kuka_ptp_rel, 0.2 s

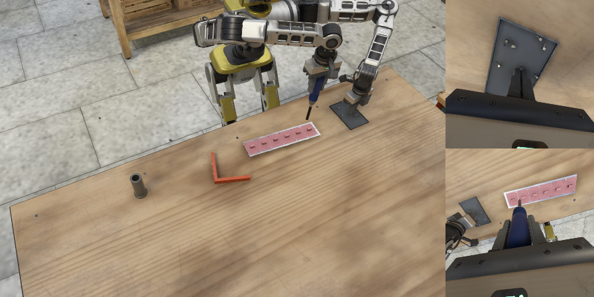R joints 126 0 -107 69 -51 89 64, 434 51 1023, 0 0 -100, 0 -100 0, 32. L joints 105 64 -122 111 -91 71 -121, 398 301 775, 0 0 -100, -22 98 0, 1. Torso joints 299. Base. Camera 1167 -568 1876, -56 21 -80, 35 94 0

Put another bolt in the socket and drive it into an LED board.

R: GRIP(0.0)
L: GRIP(0.0)
